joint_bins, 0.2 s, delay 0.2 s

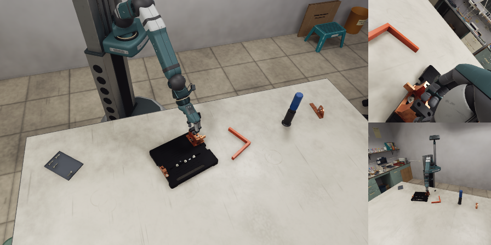R joints 41 51 84 7 -2, 580 -438 78, 0 -2 -100, 77 -64 1, 27, tips 15 25 124, 24 67 125, 6 68 125. Torso joints 606. Base. Camera 766 -1201 1047, -18 62 -76, 96 29 0

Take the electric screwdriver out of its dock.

130 121 127 135 128 72 128 128 128 128 128 128 128 128 128 128 128 128 128
